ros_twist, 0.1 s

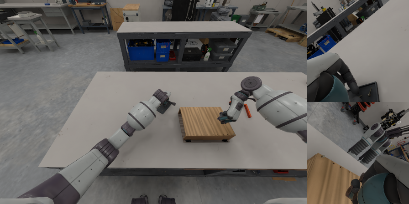R 517 -412 132, 16 38 -91, -91 41 1, 0, tips 47 77 128, 30 53 81, 7 50 80. L 758 -112 7, 11 -4 -99, -93 33 -12, 0, tips 24 -44 133, 27 -73 135, 9 -55 92. Base. Head 0 50. Camera 177 0 707, 64 0 -77, 0 -100 0

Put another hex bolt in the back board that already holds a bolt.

right_twist: {linear: {x: 0.000, y: 0.000, z: 0.000}, angular: {x: 0.00, y: 0.00, z: 0.00}}
right_gripper: {position: 0.000}
right_thumb: {thumb_x: 0.000, thumb_y: 0.000, thumb_z: 0.000}
right_index: {index_x: 0.000, index_y: 0.000, index_z: 0.000}
right_middle: {middle_x: 0.000, middle_y: 0.000, middle_z: 0.000}
left_twist: {linear: {x: 0.001, y: 0.005, z: -0.011}, angular: {x: 0.00, y: 0.00, z: 0.00}}
left_gripper: {position: 0.000}
left_thumb: {thumb_x: 0.000, thumb_y: 0.000, thumb_z: 0.000}
left_index: {index_x: 0.000, index_y: 0.000, index_z: 0.000}
left_middle: {middle_x: 0.000, middle_y: 0.000, middle_z: 0.000}
cmd_vel: {linear: {x: 0.000, y: 0.000}, angular: {z: 0.00}}
head: {pan: 0.00, tilt: 0.00}
